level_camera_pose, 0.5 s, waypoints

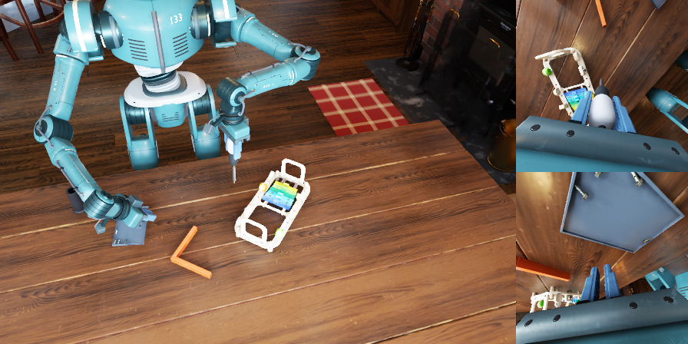R -314 1021 781, 44 79 43, -71 1 71, 10. L -55 828 878, 0 100 0, -55 0 84, 34. Base. Camera 1074, 2 72 69, 100 -2 0
R422755445544579543429501571010 L486707470500600500445500584034 B500500500

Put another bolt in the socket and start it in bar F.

R403759425501600504405500532010 L517706470500600500445500584000
